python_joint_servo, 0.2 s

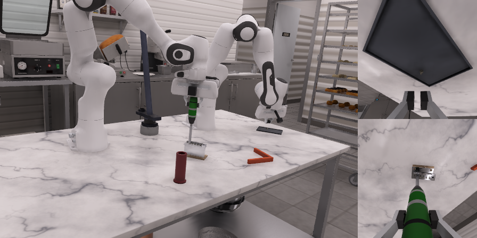R joints 105 -16 -59 142 -18 48 -65, 373 -33 1000, -2 0 -100, 82 57 -2, 35. L joints 4 27 -50 152 13 18 -76, 267 708 811, -28 12 -95, -33 -94 -3, 9. Camera 1328 -910 1257, -74 62 -25, 63 77 6
right.servo_j([1.839, -0.278, -1.032, 2.483, -0.310, 0.840, -1.143])
right.gripper.move(0.035)
left.servo_j([0.061, 0.467, -0.877, 2.645, 0.224, 0.308, -1.333])
left.gripper.move(0.009)

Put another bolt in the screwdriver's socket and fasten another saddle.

right.servo_j([1.841, -0.268, -1.039, 2.500, -0.311, 0.808, -1.142])
right.gripper.move(0.000)
left.servo_j([0.138, 0.505, -0.925, 2.654, 0.159, 0.303, -1.338])
left.gripper.move(0.010)
